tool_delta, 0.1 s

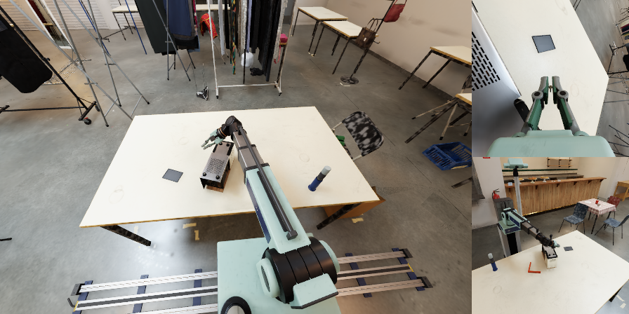R -187 696 641, -77 63 -13, -59 -61 54, 6. Base. Camera 1658, 0 78 63, 100 0 0

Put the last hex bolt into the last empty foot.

R487495453483507530499
